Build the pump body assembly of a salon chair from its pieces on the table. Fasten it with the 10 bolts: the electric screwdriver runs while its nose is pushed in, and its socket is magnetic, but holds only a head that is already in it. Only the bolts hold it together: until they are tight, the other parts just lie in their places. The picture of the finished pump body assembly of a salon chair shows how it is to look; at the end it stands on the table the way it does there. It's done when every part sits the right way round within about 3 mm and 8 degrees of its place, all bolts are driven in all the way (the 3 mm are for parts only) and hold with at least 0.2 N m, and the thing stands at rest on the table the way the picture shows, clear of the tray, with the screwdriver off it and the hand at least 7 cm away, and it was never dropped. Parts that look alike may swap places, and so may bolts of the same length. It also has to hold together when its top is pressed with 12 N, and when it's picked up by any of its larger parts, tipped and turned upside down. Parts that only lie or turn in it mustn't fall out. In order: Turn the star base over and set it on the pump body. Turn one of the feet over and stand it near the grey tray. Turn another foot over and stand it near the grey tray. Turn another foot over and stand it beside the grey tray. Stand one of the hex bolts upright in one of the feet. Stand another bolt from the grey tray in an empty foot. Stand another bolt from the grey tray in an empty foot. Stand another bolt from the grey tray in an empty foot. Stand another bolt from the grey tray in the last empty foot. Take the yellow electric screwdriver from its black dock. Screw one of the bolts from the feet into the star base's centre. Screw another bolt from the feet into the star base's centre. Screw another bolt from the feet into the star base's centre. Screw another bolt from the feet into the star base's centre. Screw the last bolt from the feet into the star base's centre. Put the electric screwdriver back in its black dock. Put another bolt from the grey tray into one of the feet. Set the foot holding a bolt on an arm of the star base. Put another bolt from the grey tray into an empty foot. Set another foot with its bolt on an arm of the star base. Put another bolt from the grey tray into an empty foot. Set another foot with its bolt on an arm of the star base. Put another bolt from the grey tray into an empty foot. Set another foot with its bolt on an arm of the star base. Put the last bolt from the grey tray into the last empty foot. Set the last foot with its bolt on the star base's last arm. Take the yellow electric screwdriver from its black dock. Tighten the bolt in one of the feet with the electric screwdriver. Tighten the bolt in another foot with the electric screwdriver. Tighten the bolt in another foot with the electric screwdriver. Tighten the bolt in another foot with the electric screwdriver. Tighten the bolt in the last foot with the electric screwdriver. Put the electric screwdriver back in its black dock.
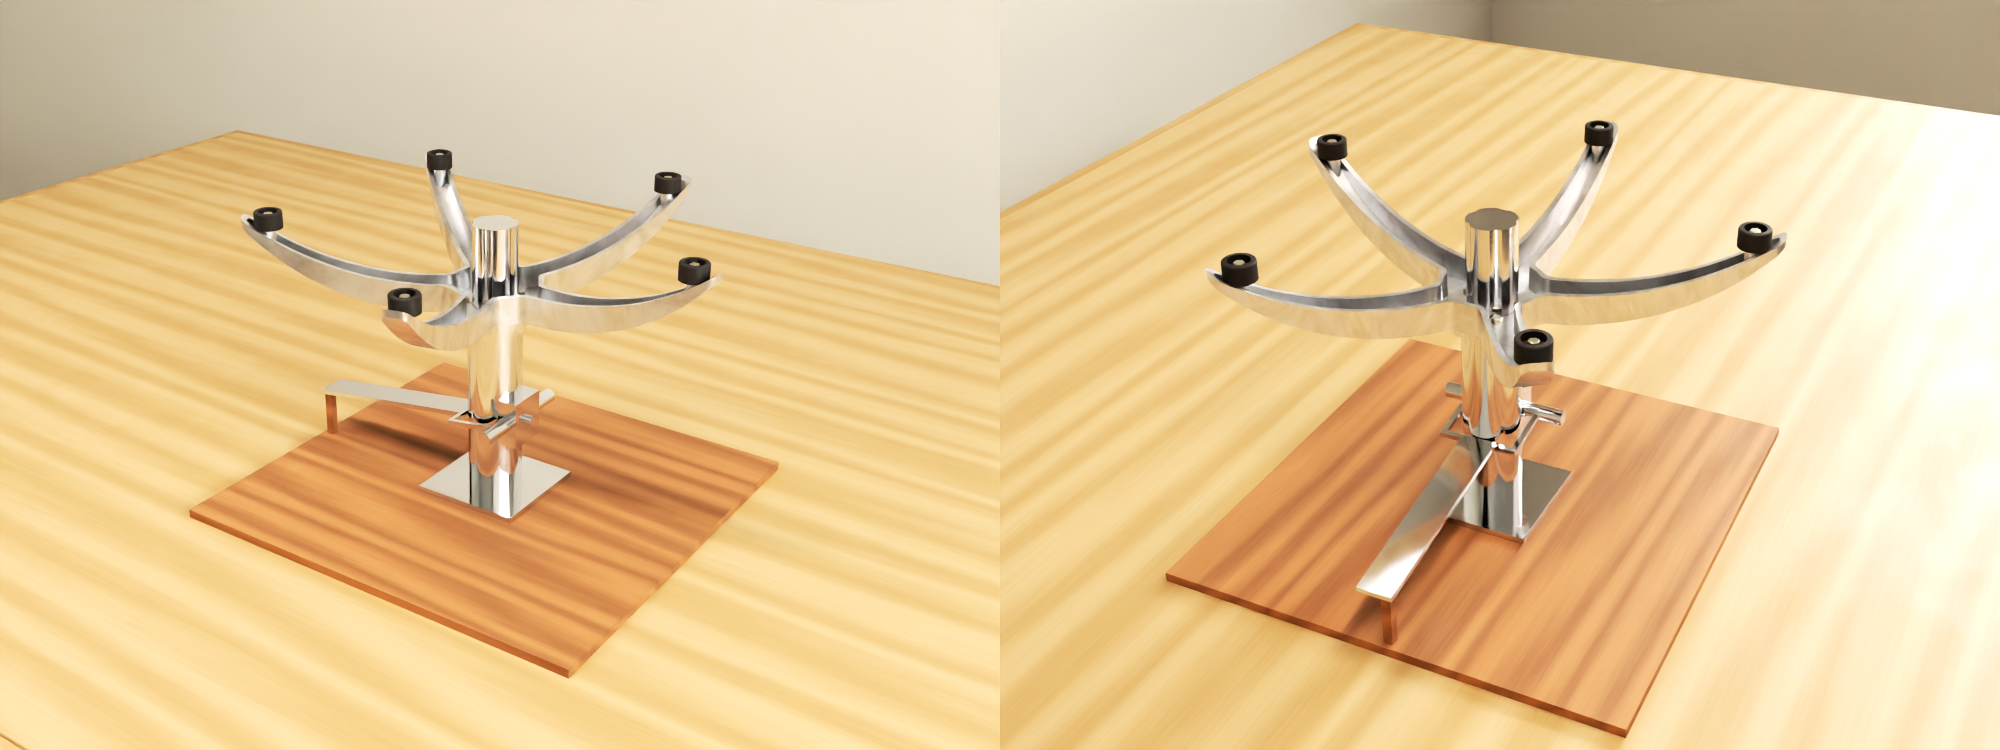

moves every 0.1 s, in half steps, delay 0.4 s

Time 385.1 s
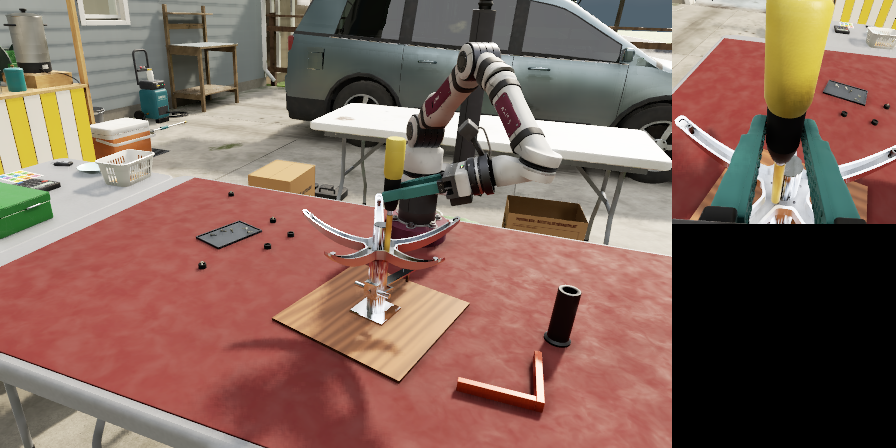C524 R524575452411534529531500595029

hold
hold
hold
hold
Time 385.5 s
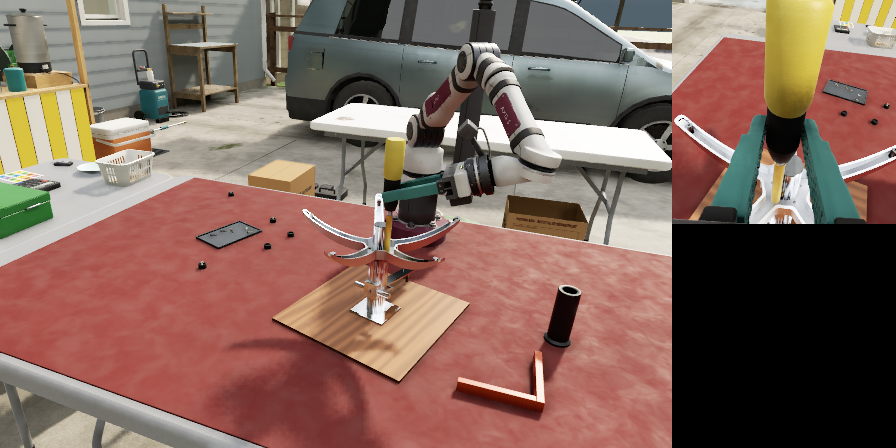C524 R523575452411535530531500595029

R500506500
hold
hold
hold
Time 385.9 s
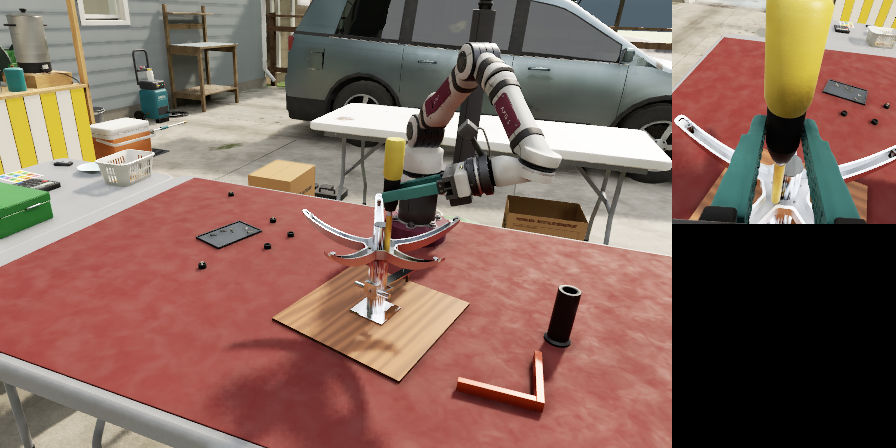C524 R523575452411535529531500595029

hold
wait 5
R500506500
hold
hold
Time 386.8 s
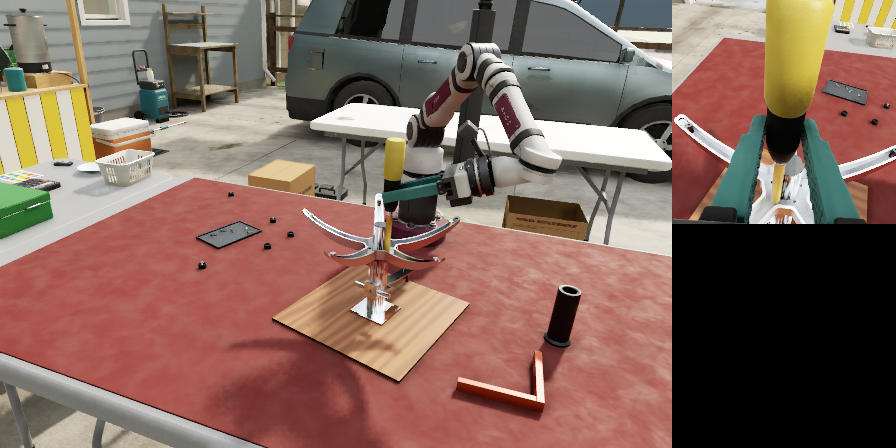C524 R523575452411534529531500595029

hold
hold
hold
hold
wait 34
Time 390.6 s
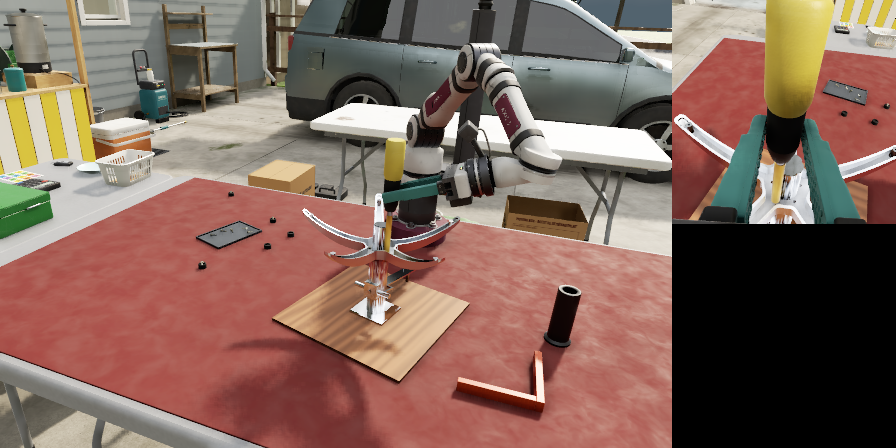C524 R524575452411534529531500595029

R500502500
R500500500
R500496500
R500494500
R500490500
R500486498
R500480498
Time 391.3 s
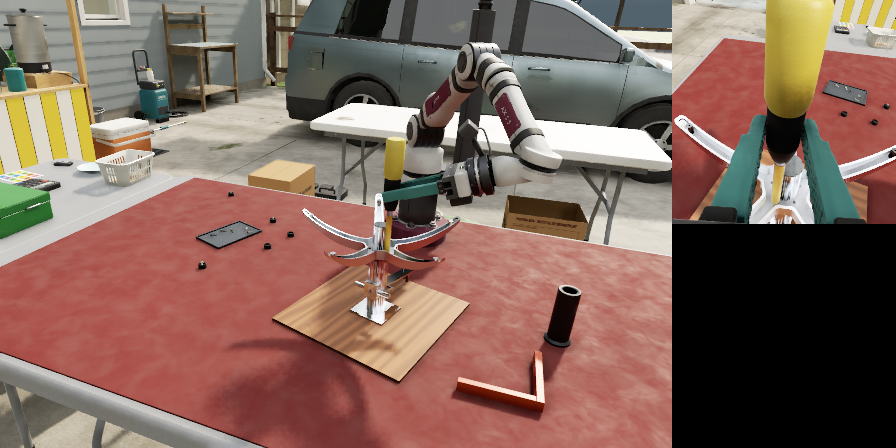C524 R524575452411534529531500595029

R500474500
R500458500
R500442500
R498440500
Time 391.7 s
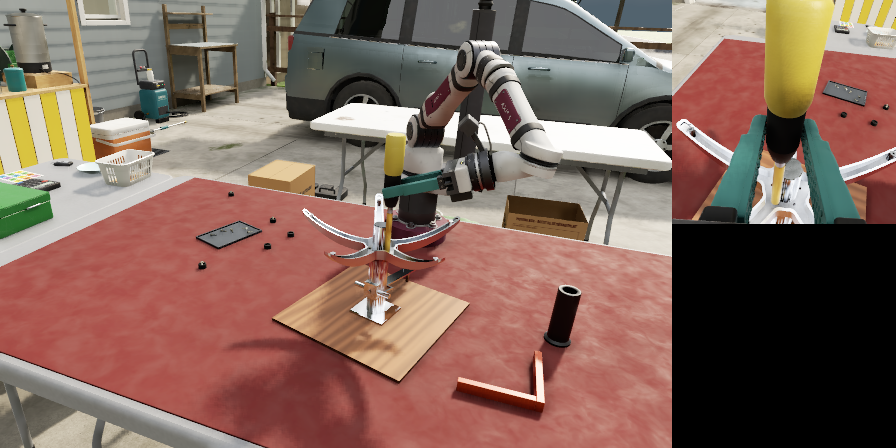C524 R524573451411535529531500595029

R492450500
R481466501
R467484502
R448502501501502502500
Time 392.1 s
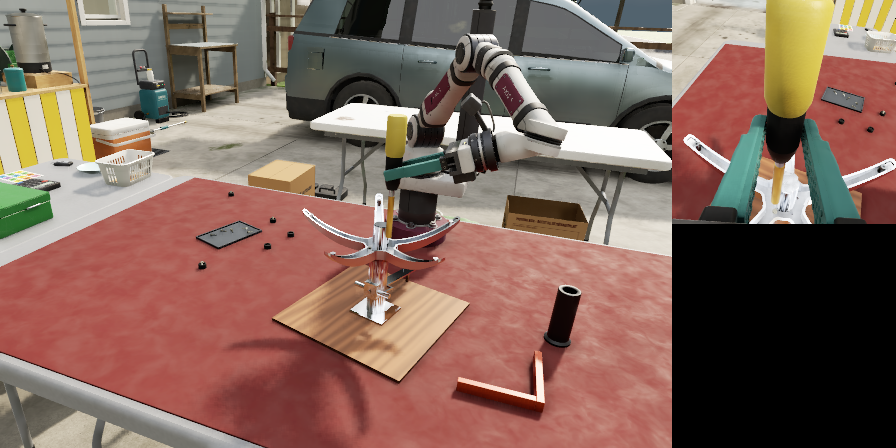C524 R524564451411535529531500595029

R429518503500504500500
R412530507500508500500
R402538512500512500500
R399544516500514502500
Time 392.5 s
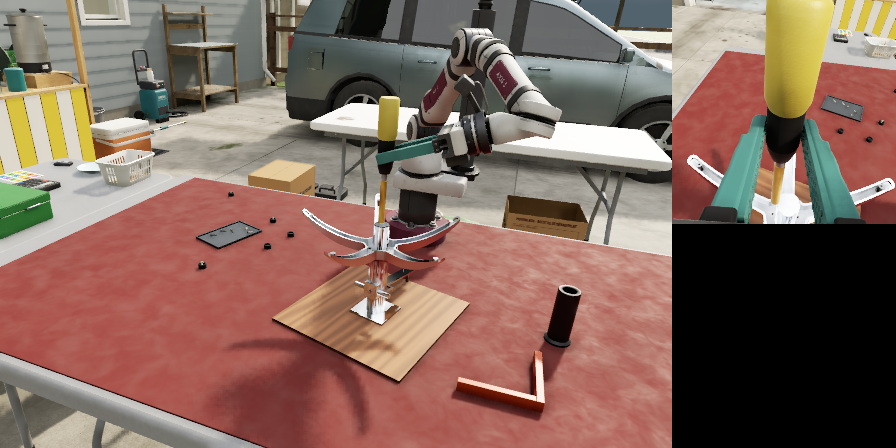C524 R518558452411535530532500595029

R398544520500516502500
R399544524500516500500
R400542530500516500500
R400540535500516500500
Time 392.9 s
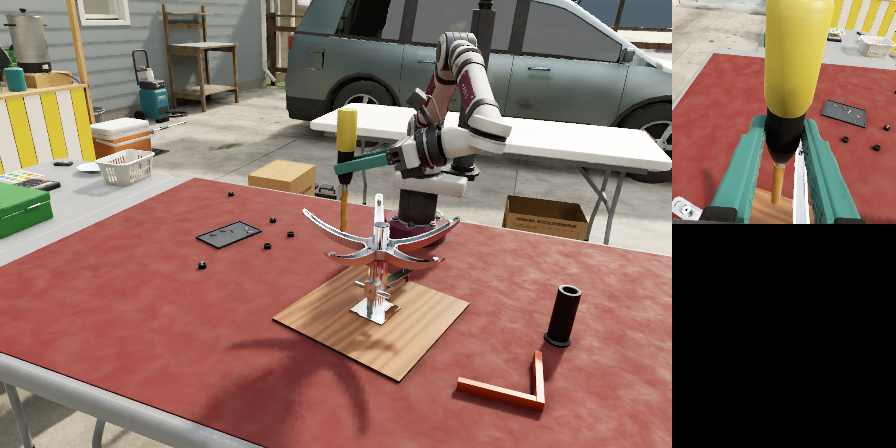C524 R500565454414535536539500592029

R400540537500516500500
R401540541500516502500
R402538543500514502500
R403538548498514501500
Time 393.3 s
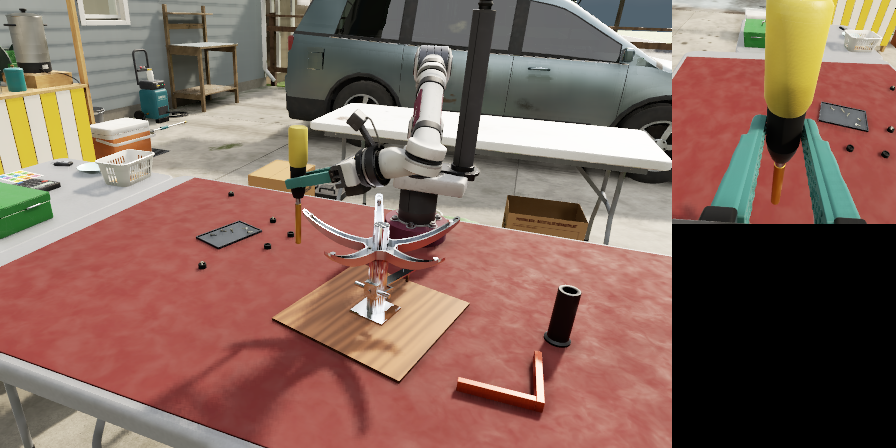C524 R479574459419535547550500587029

R406536553498516500500
R407536557500516500500
R411536560500516502500
R412536562500514502500
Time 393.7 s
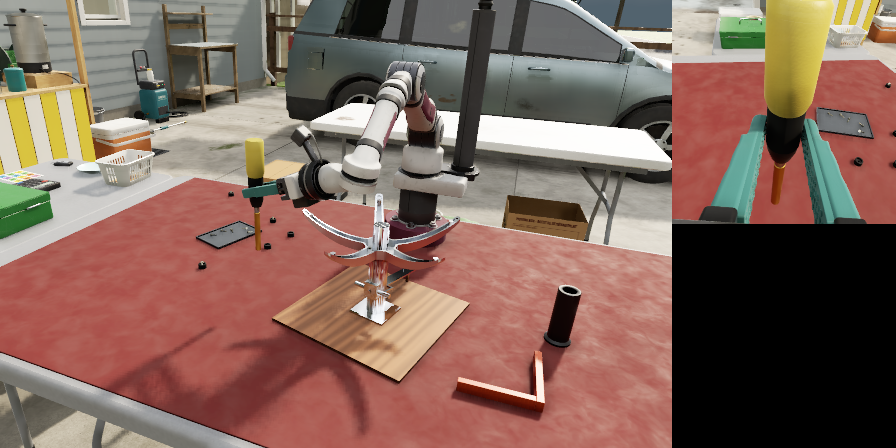C524 R458582468425535556559500581029

R413536565500514500500
R420536564500512500500
R427536560500508502500
R443536547501504502500
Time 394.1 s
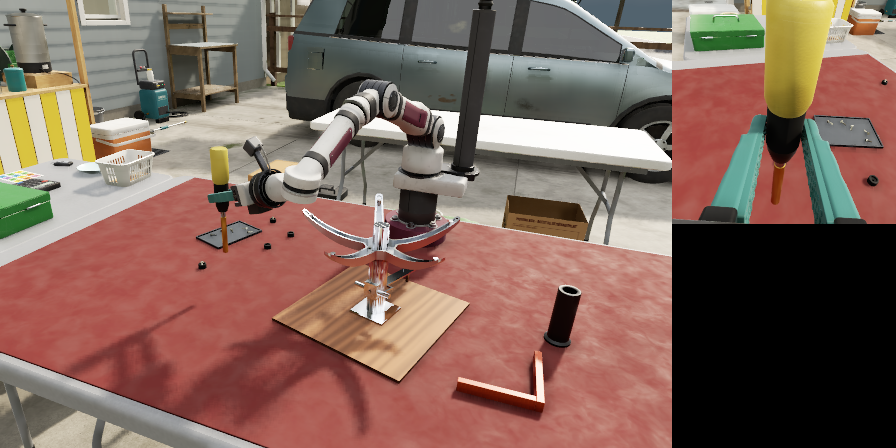C524 R439589480432535564569500573029

R461536533
R479532517
R490530506
R498520501
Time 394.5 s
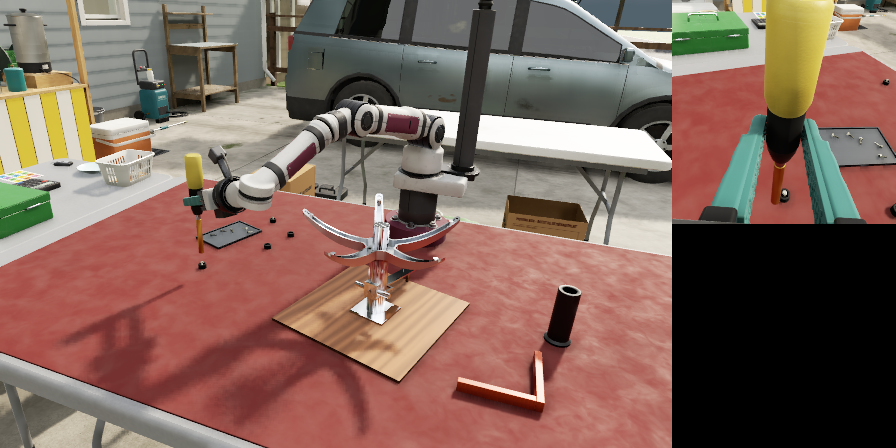C524 R425596491437535569574500567029

hold
hold
R500500500
hold
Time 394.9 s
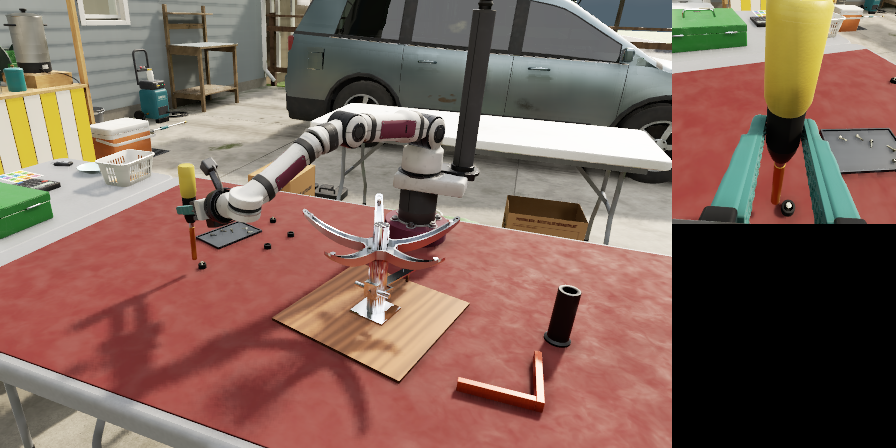C524 R419604496437534570575500567029

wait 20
R503498503
R509498506
R514498512
R517500515
R515500514
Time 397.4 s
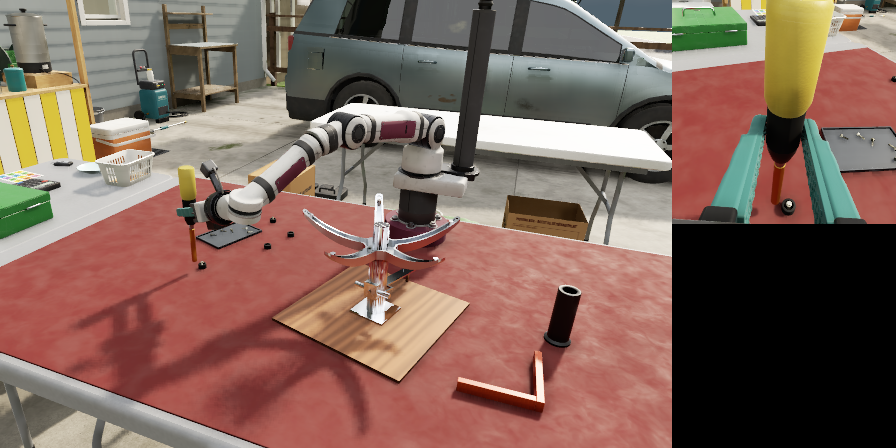C524 R419604496437535570574500567029

R508506508
R503508503
R500508502
R500508502
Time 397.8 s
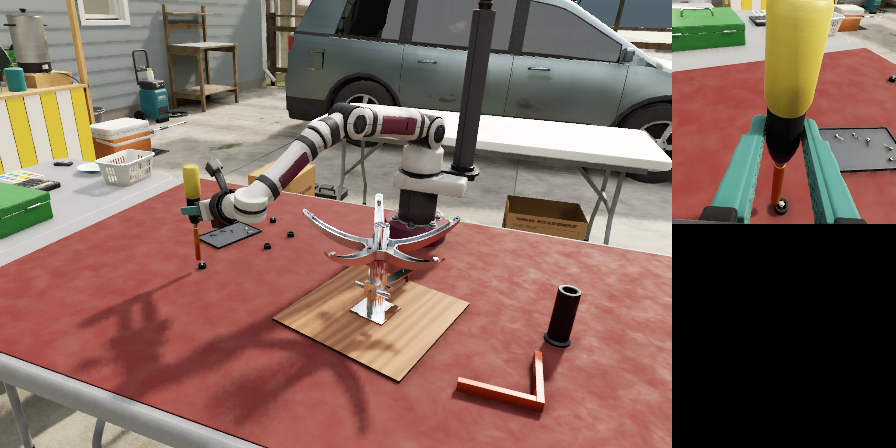C524 R422604498437534570574500567029

R500508502
R500506502
hold
R500504500
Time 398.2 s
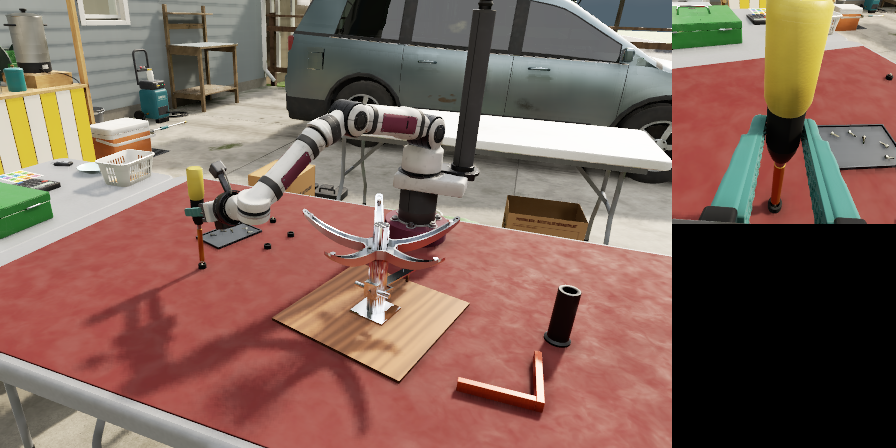C524 R423605499437535570575500567029

hold
R500506500
R500508500499500498500
R502508500
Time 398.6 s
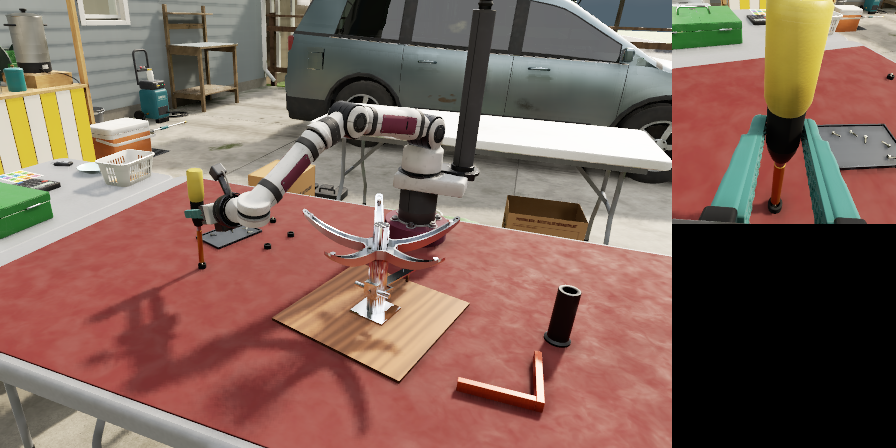C524 R422606500437534570574501567029

R502508500
hold
R500506500
R500502500
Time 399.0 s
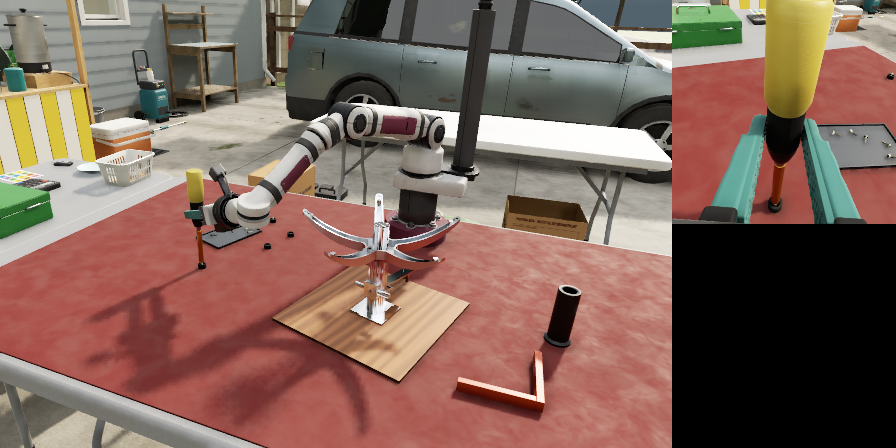C524 R422607500437534570574500567029

R502494500
R502486500
R500480500500498500500
R497478497500494500500
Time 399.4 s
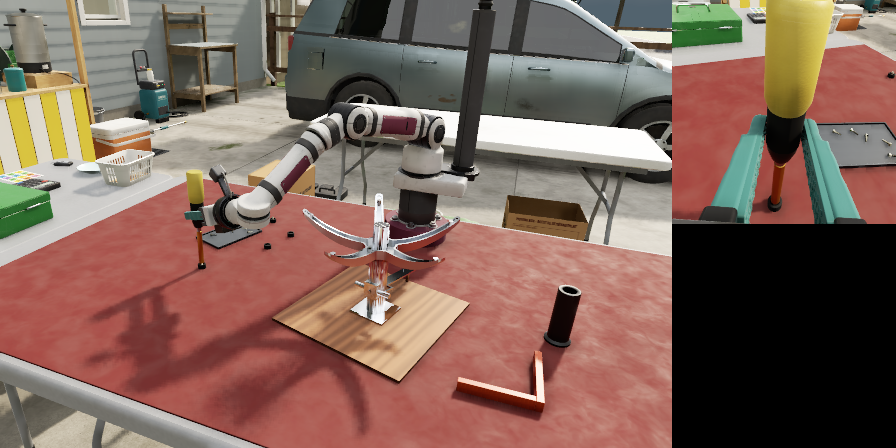C524 R422607500437534570574500567029

R492484490500490500500
R488490483500490498500
R487496478502490500500
R488498483
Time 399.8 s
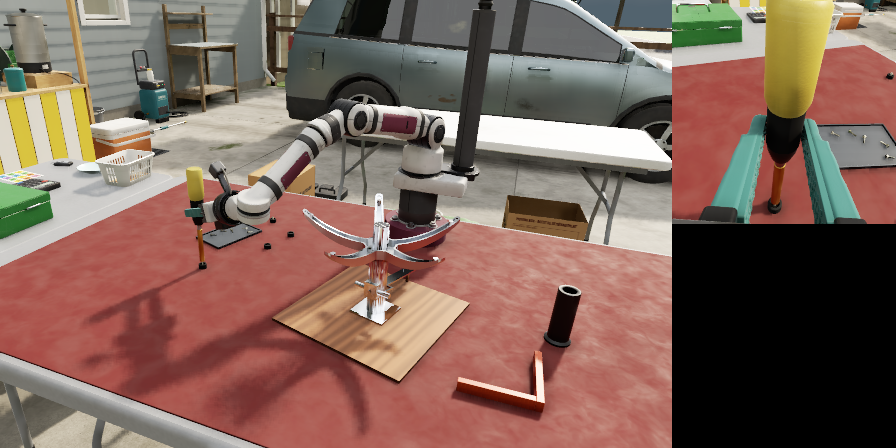C524 R423605500437535569574500567029

R492500490500496500500
hold
hold
hold
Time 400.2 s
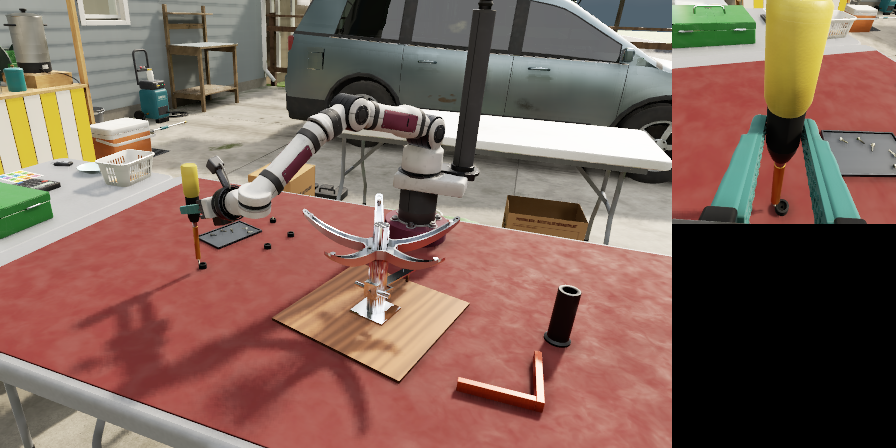C524 R421603497434536566570499571029

hold
hold
hold
hold
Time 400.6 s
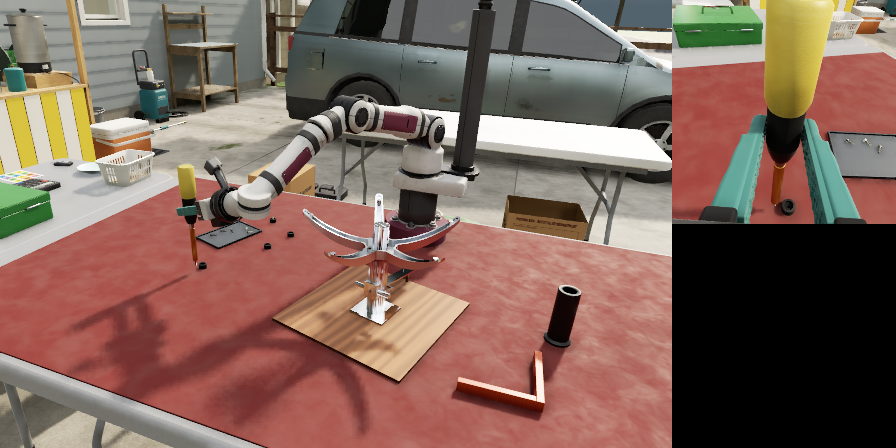C524 R420603495432535564568499573029

hold
hold
hold
hold
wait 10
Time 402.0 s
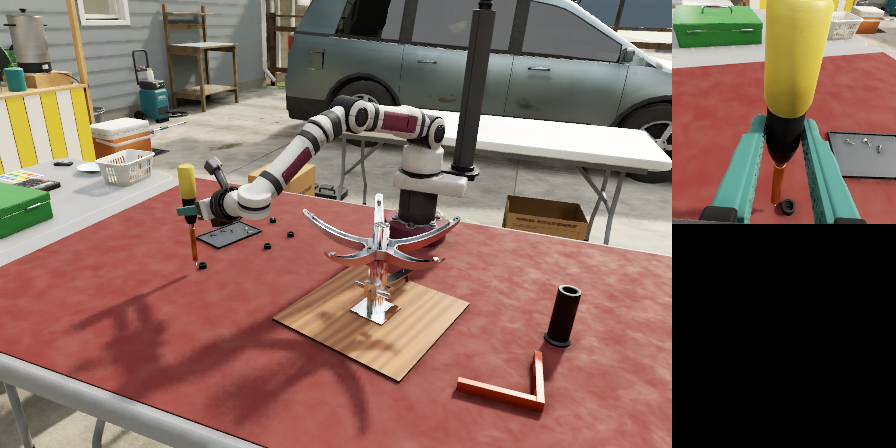C524 R420603495432535564568499573029

hold
hold
hold
hold
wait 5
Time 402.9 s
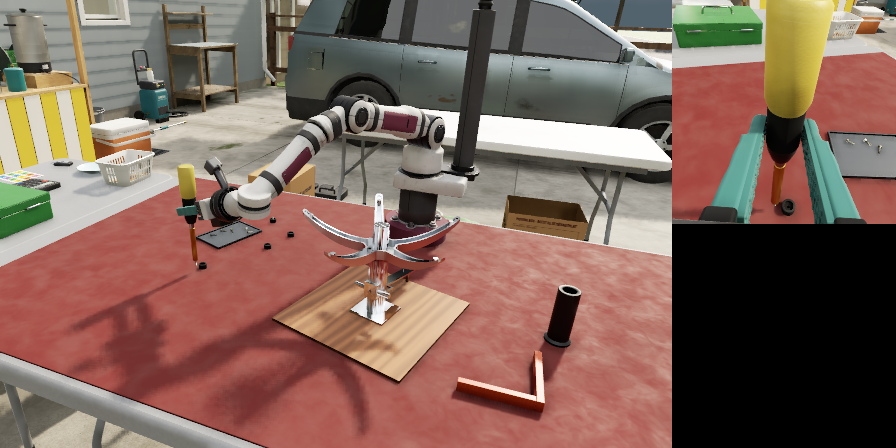C524 R420603495432535564568499573029

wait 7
R502494500
R502486499
R511476499
R528466497
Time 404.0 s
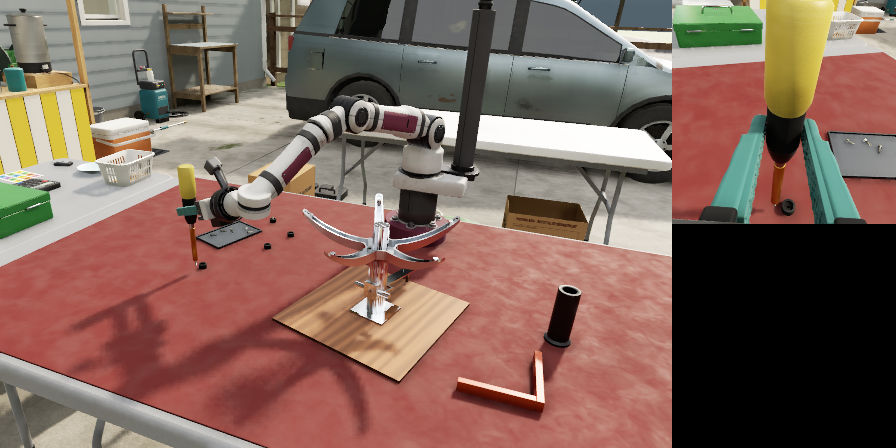C524 R420603495432535564568499573029

R547458493500498500500
R568452490500496500500
R585450491500494500500
R596448489502492500500
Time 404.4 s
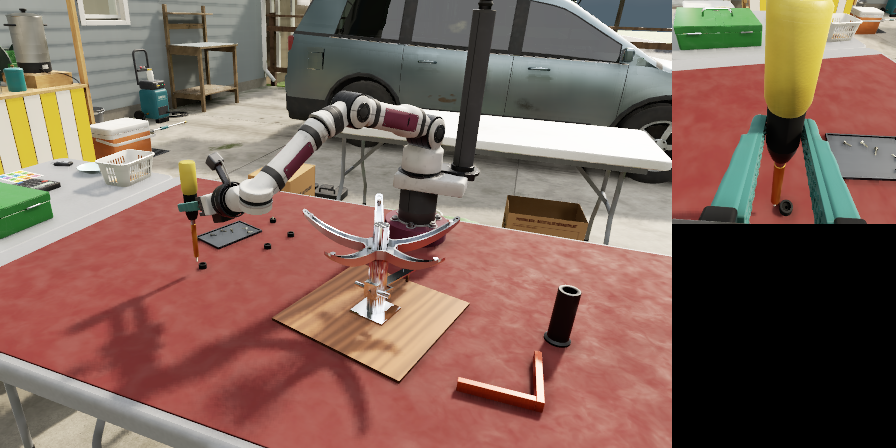C524 R421600495432535564568499573029

R598448488502490500500
R599448486500488500500
R597450483500488498500
R598450481500488498500
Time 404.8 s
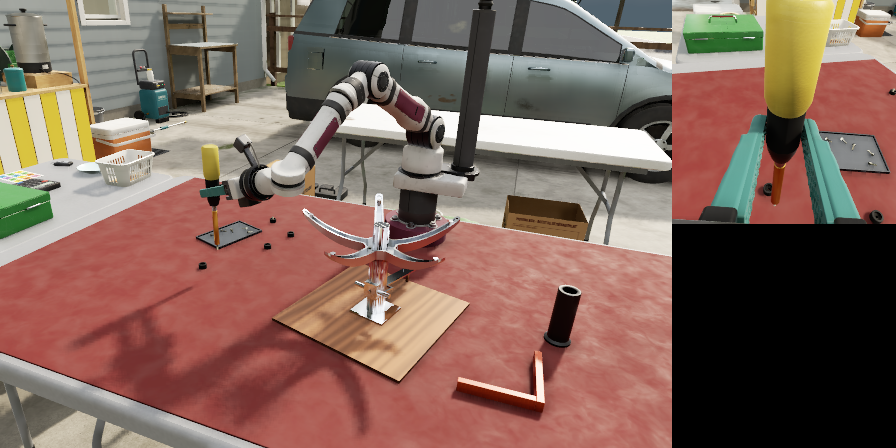C524 R436590493428535560564500576029

R598450479502488500500
R597452477502488500500
R595454475500488500500
R598454473500488500500
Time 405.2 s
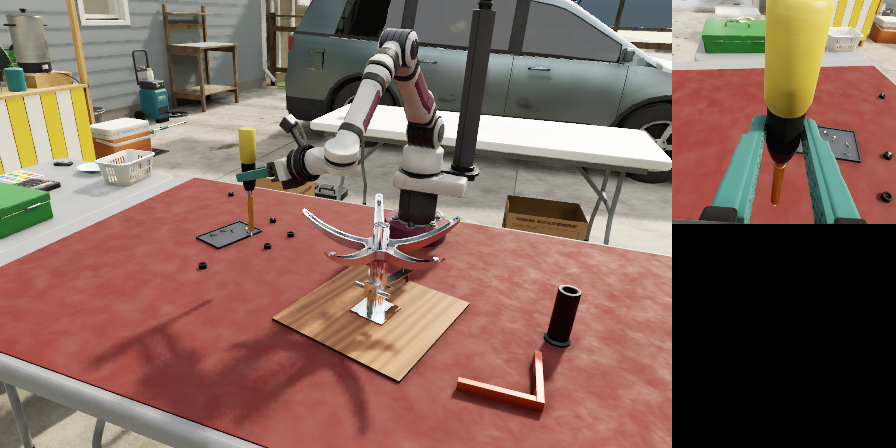C524 R453581490423535554557500582029

R597454469500488500500
R596454464500488498500
R595456460500488498500
R594458456502486500500
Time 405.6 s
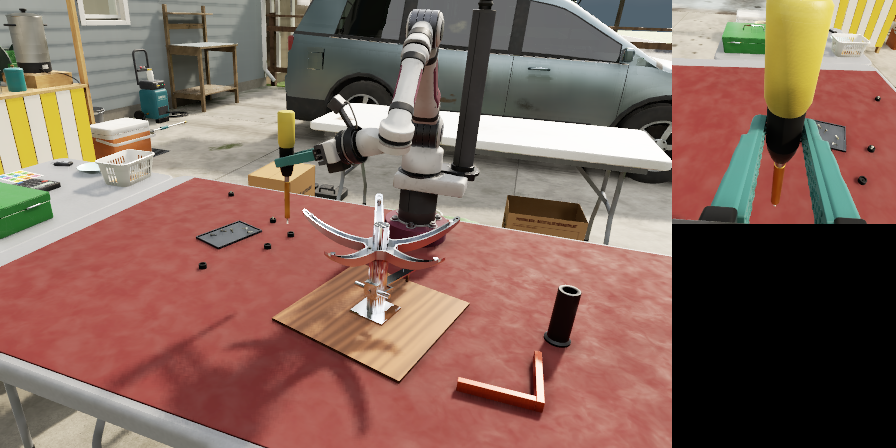C524 R476570485418535545548500588029

R592462453501486502500
R589466448500488500500
R583472451500492500500
R567482457500494500500
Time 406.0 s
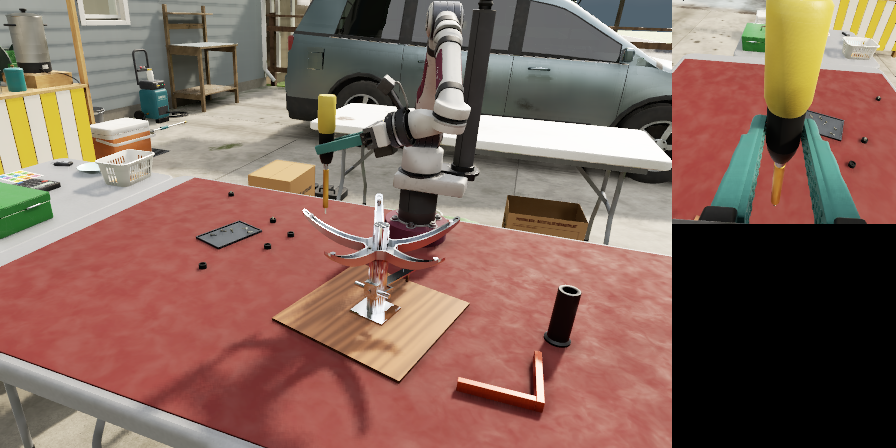C524 R496561477414535537539500592029

R552496466
R537508474
R523522481
R513540489
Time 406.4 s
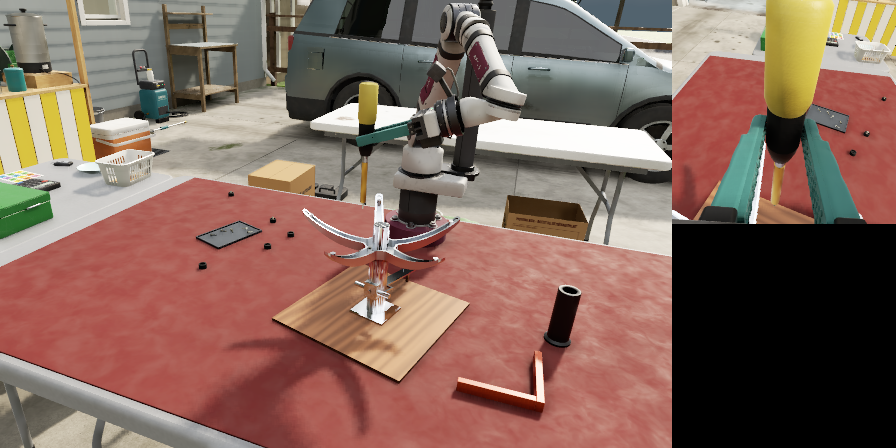C524 R514554467411535530532500595029

R505552495
R502554500
R500544500
R502532500
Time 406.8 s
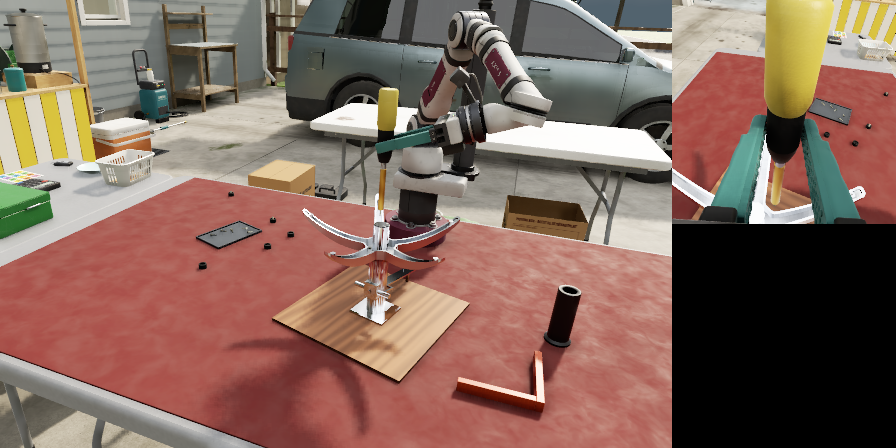C524 R520556463411535530531499595029

R500522500
R500510500
hold
hold
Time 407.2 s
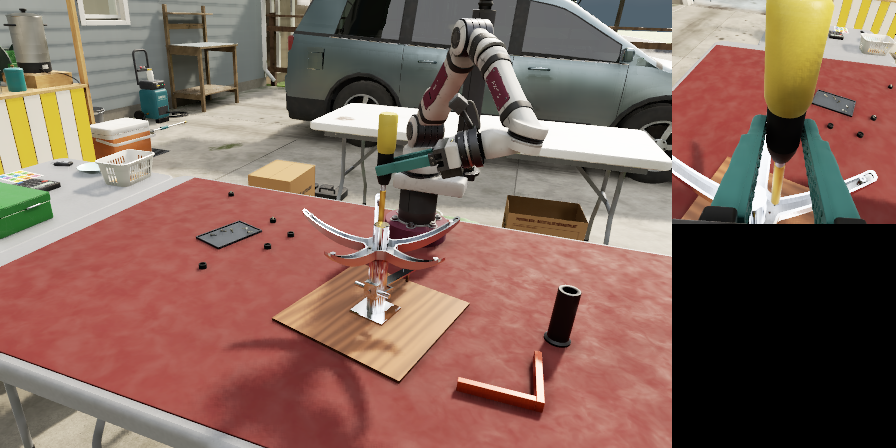C524 R521567462411535529531500595029

hold
hold
hold
hold
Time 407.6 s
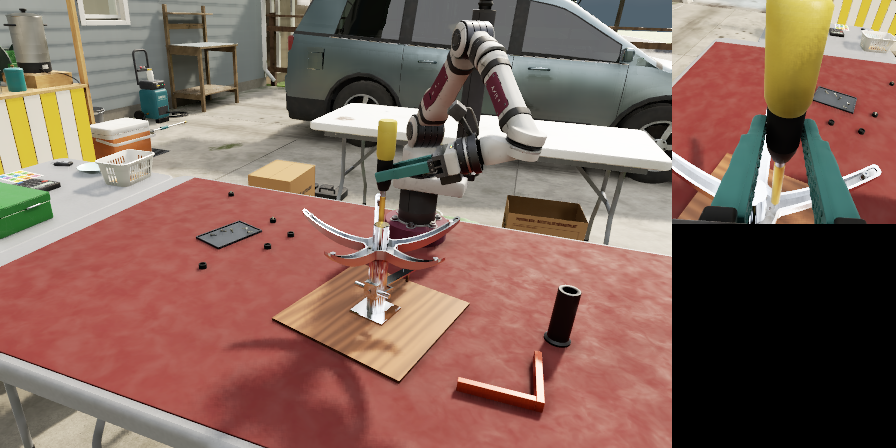C524 R521570462411535529531499595029

hold
hold
hold
hold
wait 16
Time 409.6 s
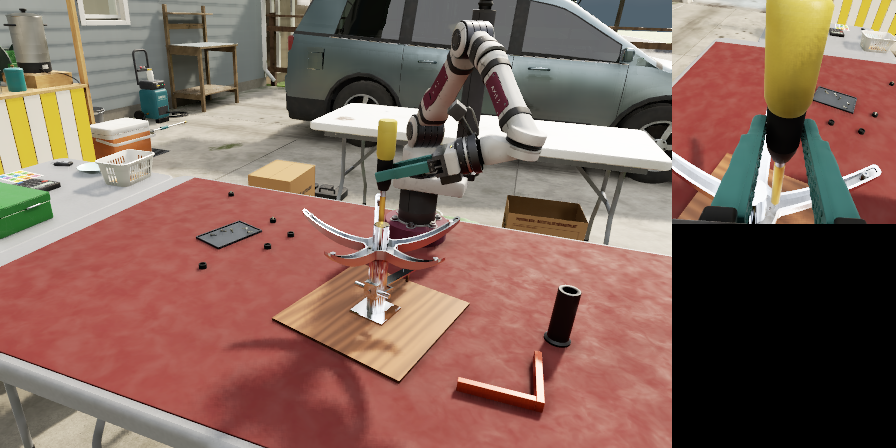C524 R521569462411535529531499595029

hold
R501502496
R500506492
R500508492
R500508494
R499506496
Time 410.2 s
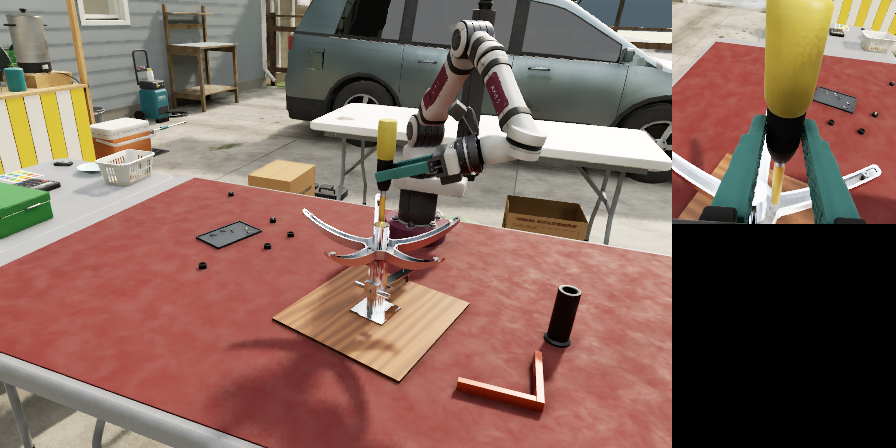C524 R521569462411535529531499595029

R500504500
R500502500
R500502500
R500504500
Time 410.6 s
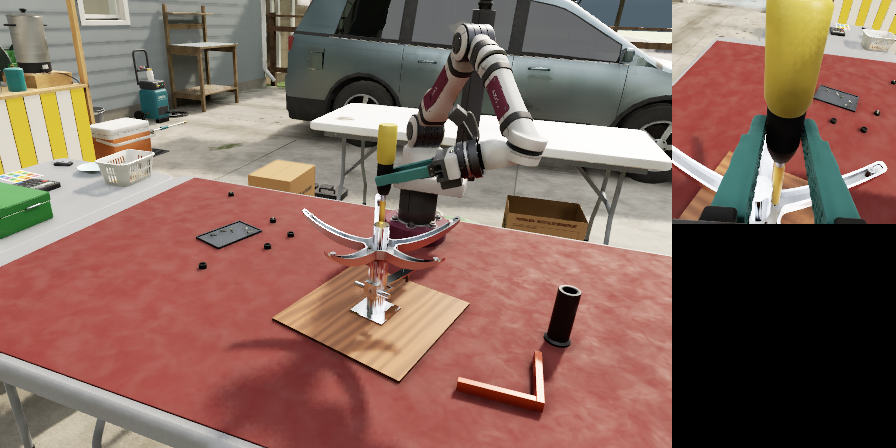C524 R521571461411535530531499595029

R500504500
hold
hold
hold
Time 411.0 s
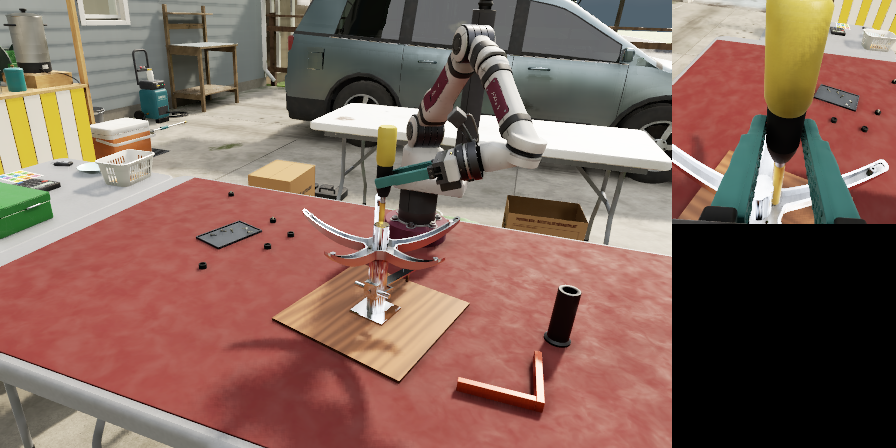C524 R521572461411535529531499595029

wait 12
R500502500
R500506500
R500510500
R500510500
R500512500
hold
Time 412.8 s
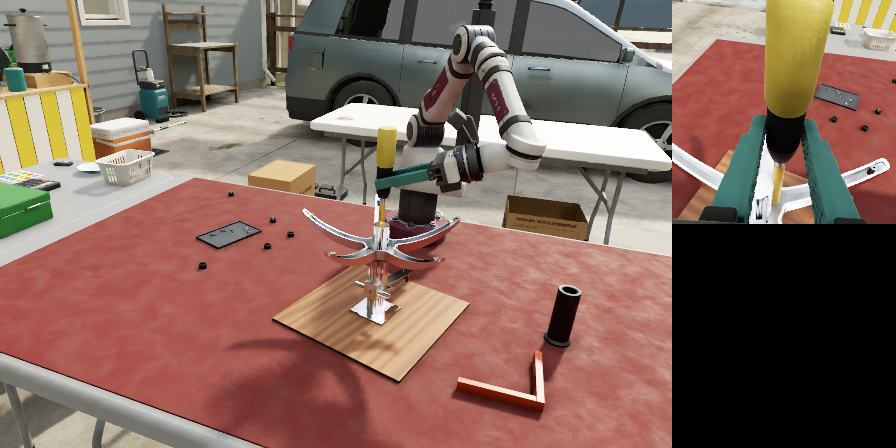C524 R521573461411535529531499595029

hold
hold
hold
hold
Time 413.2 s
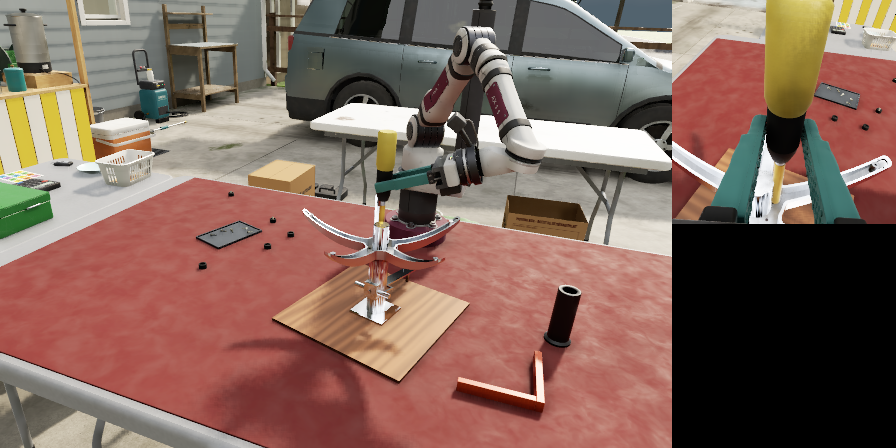C524 R521574461411535530531499595029

hold
hold
hold
R500506500
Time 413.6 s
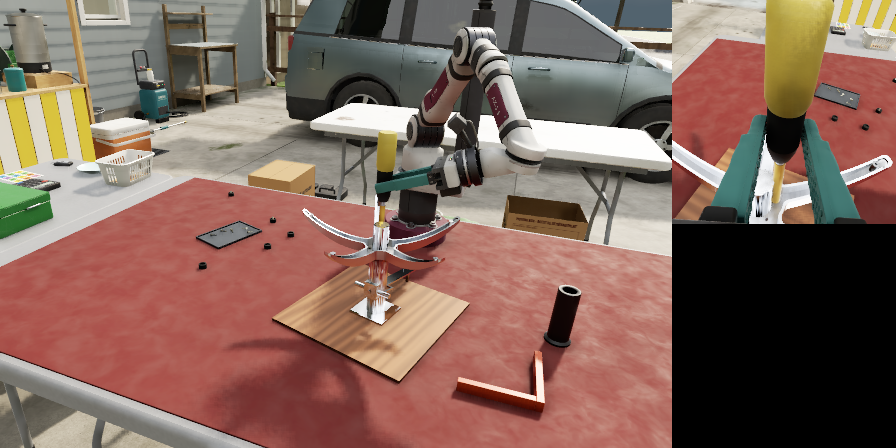C524 R521574461411535530531499595029

hold
hold
hold
hold
